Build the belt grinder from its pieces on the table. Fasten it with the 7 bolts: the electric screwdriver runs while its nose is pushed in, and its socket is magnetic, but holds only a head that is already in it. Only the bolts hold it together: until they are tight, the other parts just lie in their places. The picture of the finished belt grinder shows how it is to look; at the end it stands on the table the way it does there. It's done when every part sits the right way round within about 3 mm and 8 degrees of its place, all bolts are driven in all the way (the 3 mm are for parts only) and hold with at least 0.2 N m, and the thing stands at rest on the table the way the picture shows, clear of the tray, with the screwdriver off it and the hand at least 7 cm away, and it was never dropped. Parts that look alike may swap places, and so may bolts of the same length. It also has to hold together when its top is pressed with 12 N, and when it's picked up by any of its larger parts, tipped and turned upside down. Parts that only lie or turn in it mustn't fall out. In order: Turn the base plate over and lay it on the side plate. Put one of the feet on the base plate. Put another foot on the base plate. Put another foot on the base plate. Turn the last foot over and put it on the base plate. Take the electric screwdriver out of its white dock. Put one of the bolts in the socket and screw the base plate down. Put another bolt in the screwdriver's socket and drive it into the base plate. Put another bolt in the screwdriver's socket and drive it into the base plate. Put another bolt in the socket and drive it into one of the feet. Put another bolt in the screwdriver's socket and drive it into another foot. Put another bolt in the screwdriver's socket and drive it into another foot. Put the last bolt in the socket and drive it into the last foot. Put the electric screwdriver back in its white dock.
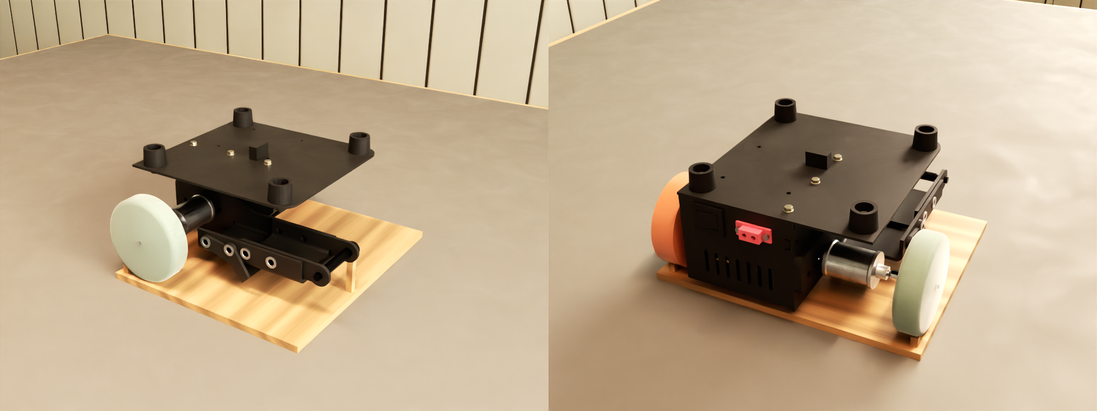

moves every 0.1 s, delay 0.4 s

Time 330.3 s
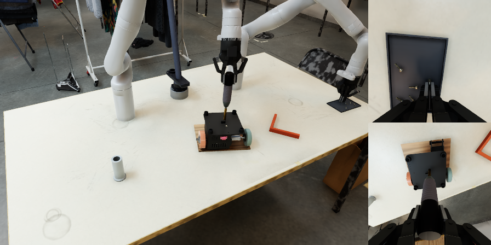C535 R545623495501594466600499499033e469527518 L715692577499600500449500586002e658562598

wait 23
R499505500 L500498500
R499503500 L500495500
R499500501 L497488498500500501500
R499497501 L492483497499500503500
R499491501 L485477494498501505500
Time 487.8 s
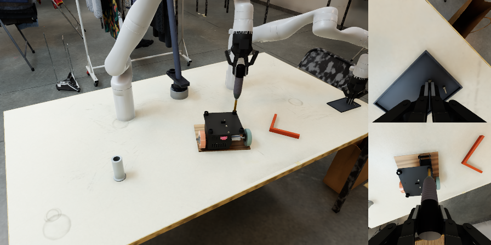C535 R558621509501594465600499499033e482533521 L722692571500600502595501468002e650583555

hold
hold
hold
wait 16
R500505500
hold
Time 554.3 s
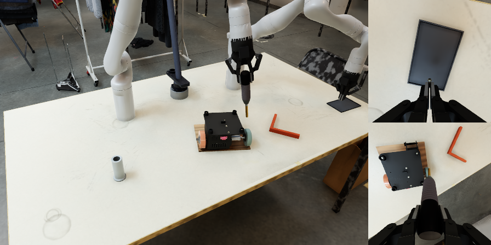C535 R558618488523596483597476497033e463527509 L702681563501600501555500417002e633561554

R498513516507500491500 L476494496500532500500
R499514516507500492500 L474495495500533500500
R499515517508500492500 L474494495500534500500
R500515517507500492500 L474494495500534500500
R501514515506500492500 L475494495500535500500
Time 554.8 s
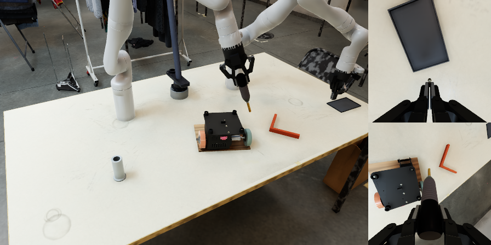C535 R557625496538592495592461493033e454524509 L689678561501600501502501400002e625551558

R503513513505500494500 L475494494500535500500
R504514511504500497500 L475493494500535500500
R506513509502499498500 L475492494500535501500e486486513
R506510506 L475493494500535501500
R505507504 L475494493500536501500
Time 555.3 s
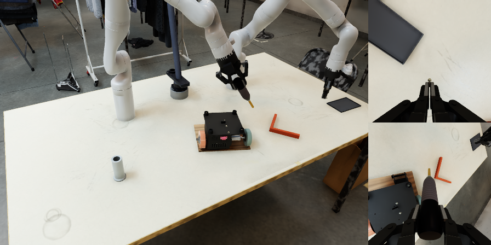C535 R557632503550586504586451488033e450524506 L677676558501600500448501415002e618543564

R503505504 L476493493500536500500
L476493494500535500500
L476494494500535500500
L477495493499534501500
L476495491498532502500
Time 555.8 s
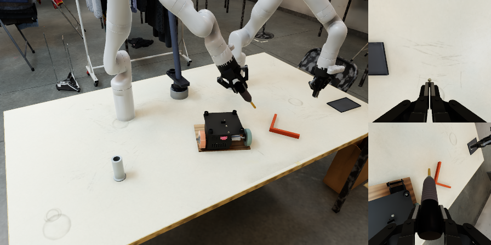C535 R560638507553585507585448487033e454526503 L664672555501600500407501464002e612536572

L474497491496528503500
L473499490493524504500
L473501490491519507500
L471504489489516510500
L469507490488513513500
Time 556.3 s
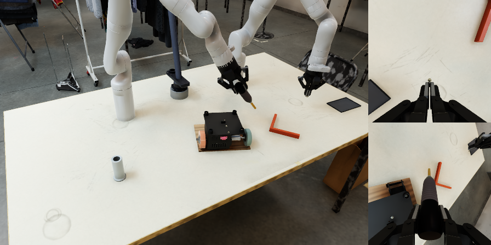C535 R560639508553585507585448487033e455526503 L650669551499600498405500531002e607530581

L467508491487512515500e533508520
L466506490487511517500
L464506489486511519500
L462507487486511521500
L460509486486512524500
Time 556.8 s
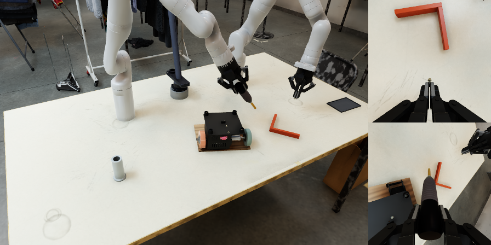C535 R560639507553585507584448487033e455526503 L636671547484598485419495558002e612529588

L457510485487512526500
R500499500501500500500 L456511486488511527500
L457511486490509525500
L462512487492508521500
L468511488495505515500
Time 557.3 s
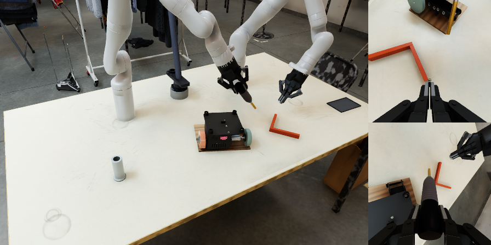C535 R560639507553585507584448487033e455526503 L617674541448581472437486577002e634540594

L474509491497503510500
L484506494499501505500
L491504497e501506492
L496502499
hold
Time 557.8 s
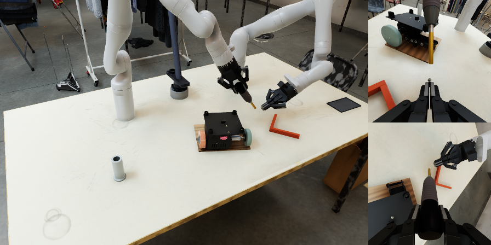C535 R560639507553585508585449486033e455526503 L594680534417548473459478588002e661570588

hold
hold
hold
hold
hold
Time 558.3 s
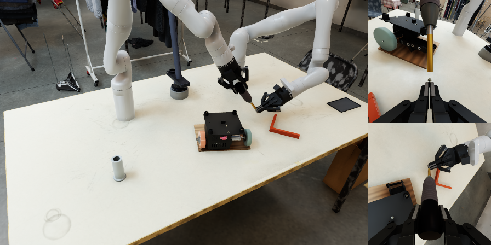C535 R560639507553585508585449486033e455526503 L591681533415546473460477589002e661572586

hold
hold
hold
L500500500500501500500
hold
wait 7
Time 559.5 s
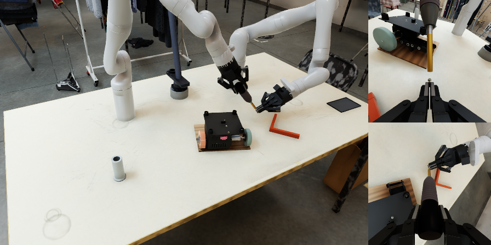C535 R560639507553585508585449486033e455526503 L591681533415546474461477589002e661572585

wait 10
R501500500
R503502501
R504504502
R504503503
R503503503
R502502503500500499500
R501502501
R501499501
R502498501 L500499500500500499500
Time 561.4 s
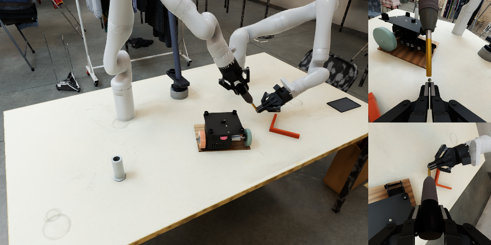C535 R562641508553585508585449486033e457527503 L591681533415546474461477589002e661572585

R503498501 L500498500501501496500
L500498500504502492500
L500497500506503487500
L500496500507504485500
R500500501 L500496500508505484500
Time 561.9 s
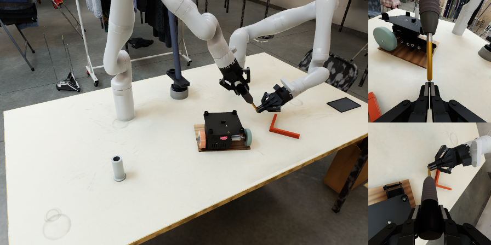C535 R563641509553585507585449487033e458527503 L591681533416547474460477589002e661572585

R500502501 L500497499507504486500
R502505503 L500497499504503491500
R504506504 L499498500501501496500
R505505505
R505504504
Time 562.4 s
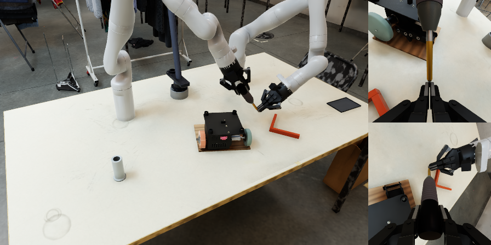C535 R563641509553585507585448487033e458527503 L592680533429569486460477589002e645555579

R504501503
R502499503
R499499501
R497499500
hold
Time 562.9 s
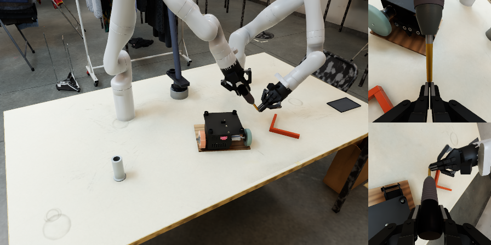C535 R564643510552585507585449487033e460528503 L593680533434574488460478589002e638550577

hold
hold
hold
hold
R500501501
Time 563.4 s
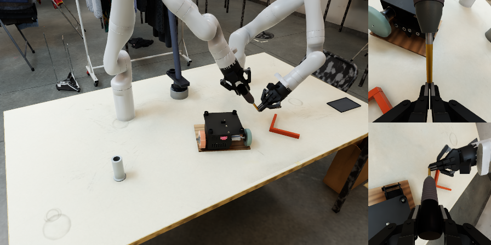C535 R564642509553584507584448487033e459528503 L592680533433574488460478589001e638550577

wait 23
L499499499500500500514
L499499499500500500506
hold
hold
hold
hold
hold
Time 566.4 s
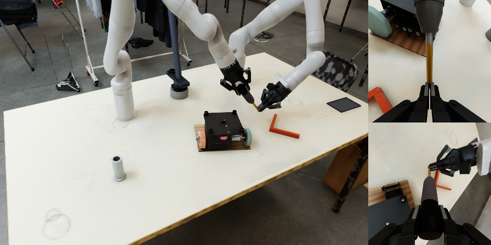C535 R564642509553584507584448487033e459528503 L592680533434574488460478589001e638550576

R500498499 L501499501
R499497499 L502498501
R497494497 L505495502
R494490495500500500500 L509491503500500499500
R491483490499500502500 L515485506500498495500
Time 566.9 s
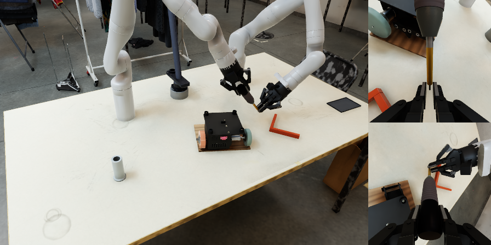C535 R564642510553584507584448487033e459528503 L592680532433574488460478589012e638550577

R488476487497500504500 L518480509500496491500
R486469482495500505500 L522475514500493485500
R483467480493500507500e486491521 L524473518500491481500
R482466478492501508500 L523473518500490480500
R482466481492501509500 L520477517501490482500
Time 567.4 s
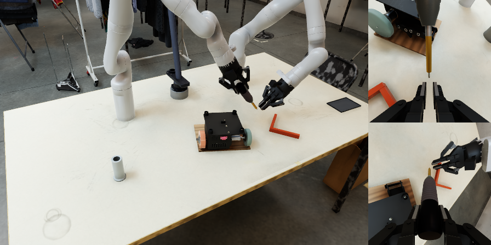C535 R561639508552585507585449487033e456526503 L596676534436575487458479589012e635546580

R481467481492500510500 L515482512501492486500
R481468479492500510500 L510489508501495490500
R482473479492500509500 L504495504501498495500
R482478479491500509500 L502498501500499498500
R481485479491500510500
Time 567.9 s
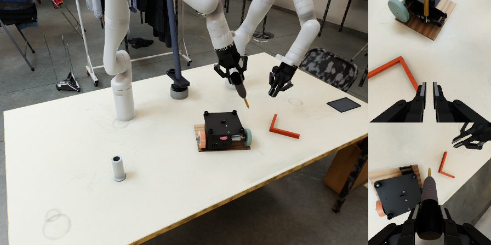C535 R552622498540592496591460492033e449522513 L607663542464591479441495581012e609526596

R480489479492500510500
R479494478492501510500
R479497477492501509500
R481499479492500509500
R482501480493500508500
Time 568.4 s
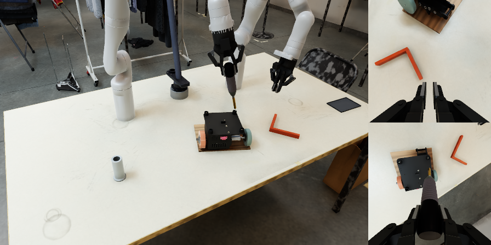C535 R543610488523596483597476497033e449522515 L610660544474594478437501577012e601523601

R486504485494500507500
R489506489496500505500
R495507494
R498506497499500501500
hold
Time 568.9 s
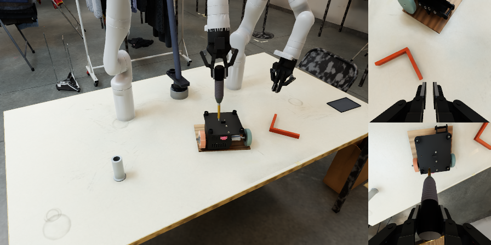C535 R531609476506595468600494499033e451522515 L610660544473594478437501577012e601523600

hold
hold
hold
hold
hold
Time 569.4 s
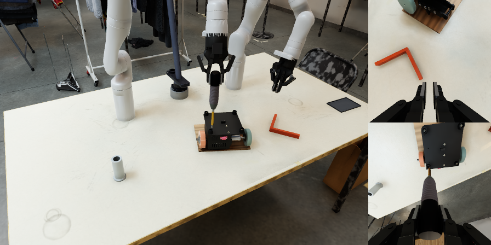C535 R529612474502594466600498499033e452523514 L610660544473594478437500577012e601523600

hold
hold
hold
hold
hold
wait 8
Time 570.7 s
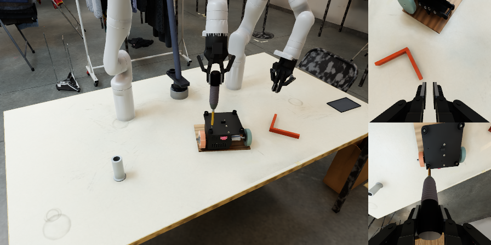C535 R529612474502594466600497499033e452523514 L610660544473594478437500577012e601523600

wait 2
R499501500
R499503500
R499504500
R499504500
R499504500
R499504500
R499503500
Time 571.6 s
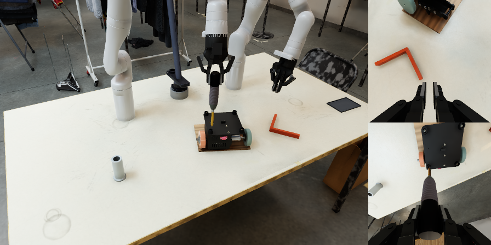C535 R529612474502594466600497499033e452523514 L610660544473594478437500577012e601523600

R498504500
R499504499
R499504499
R499504500
R498505500
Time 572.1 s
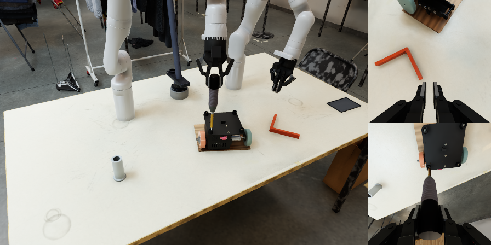C535 R529615474502594466600497499033e452523514 L610660544473594478437500577012e601523600

R499506500
R500499500500500500500
hold
hold
hold
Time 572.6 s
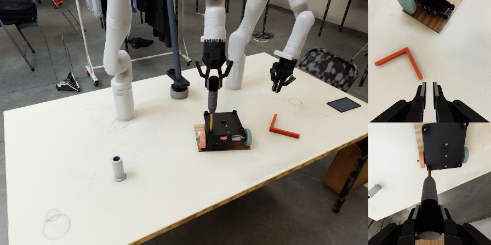C535 R528617473503594466600497499033e452523514 L610660544473594478437501577012e601523600

hold
hold
hold
hold
hold
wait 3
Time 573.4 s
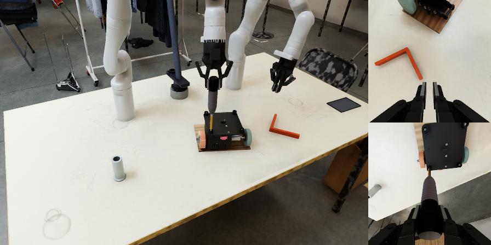C535 R528617473503594466600497499033e452523514 L610660544473594478437500577012e601523600

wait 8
R500501500
R500503500
R500504500
R501504500
R501503500
R500504500
R500505500
hold
R500498500
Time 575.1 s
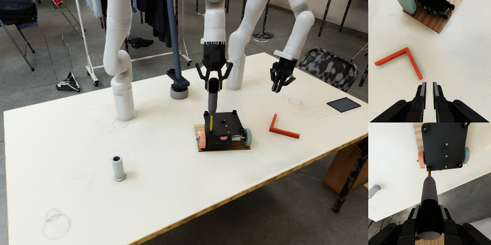C535 R528618473503594466600497499033e452523514 L610660544473594478437501577012e601523600

hold
hold
hold
R500500500
hold
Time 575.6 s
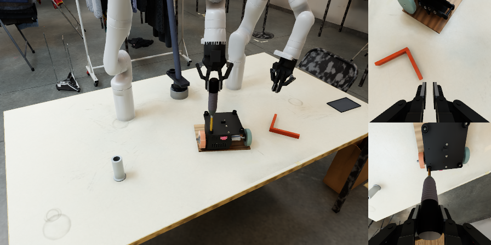C535 R528618473502594466600497499033e453523514 L610660544473594478437500577012e601523600

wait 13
R500501500
R500503500
R500505500
R500506500
R500506500
R500506500
hold
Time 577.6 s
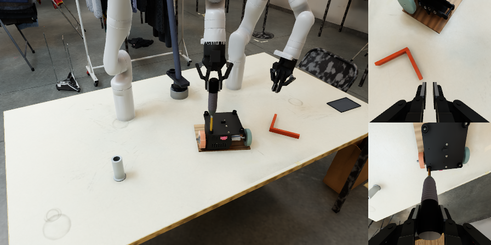C535 R528619473503594465600497499033e452523514 L610660544473594478437501577012e601523600

hold
hold
hold
hold
R500505500
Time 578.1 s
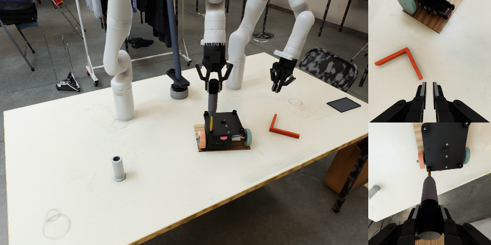C535 R528620473502594465600497499033e453523514 L610660544473594478437501577012e601523600

hold
hold
hold
R500505500
hold
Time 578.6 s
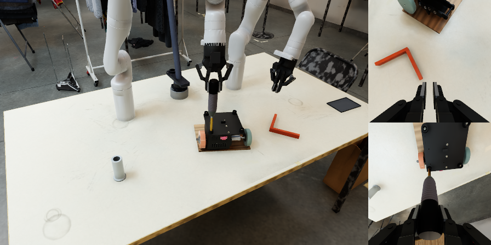C535 R528620473502594465600497499033e453523514 L610660544473594478437501577012e601523600

hold
R500505500
R500506500
hold
hold
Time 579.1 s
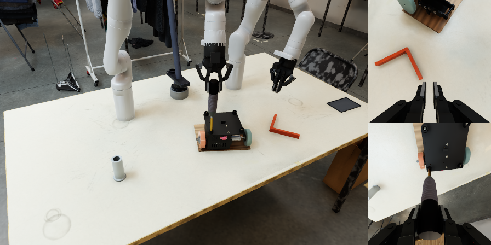C535 R529620473502594465600497499033e453523514 L610660544473594478437501577012e601523600

hold
hold
hold
hold
hold
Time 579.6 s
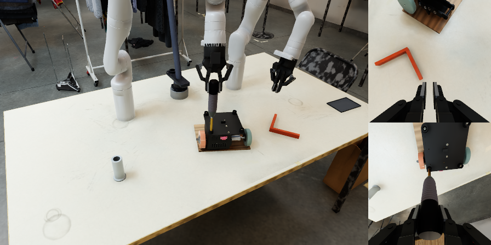C535 R529620473502594465600497499033e453523513 L610660544473594478437501577012e601523600

hold
hold
hold
hold
hold
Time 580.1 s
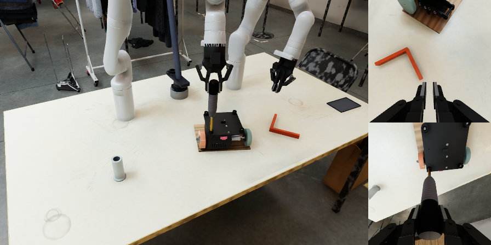C535 R529620473502594465600497499033e453523513 L610660544473594478437501577012e601523600

hold
R500505500
hold
hold
R500505500
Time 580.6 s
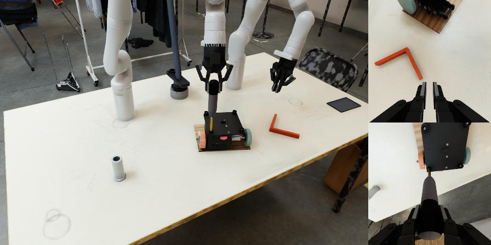C535 R529620473502594465600497499033e453523513 L610660544473594478437501577012e601523600

hold
hold
R499505500
hold
hold
